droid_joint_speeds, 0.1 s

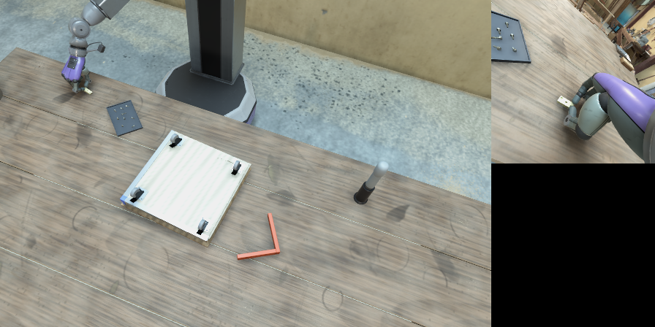R joints 25 68 100 27 -38 -40, 647 -206 10, -1 6 -100, 100 -3 -1, 0, tips 18 36 105, 19 57 104, 7 33 70, -8 28 64, -17 31 57. Torso joints 690. Base. Camera 1391 686 1107, -51 -14 -85, -35 93 5

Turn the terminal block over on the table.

[-0.25, -0.01, -0.060, -0.93, 0.42, 0.48, 1.00, 0.000, 0.000, 0.000, 0.000, 0.000, 0.000, 0.000, 0.000, 0.000, 0.000, 0.000, 0.000, 0.000, 0.000, 0.000, 0.000, 0.000, 0.000, 0.00]
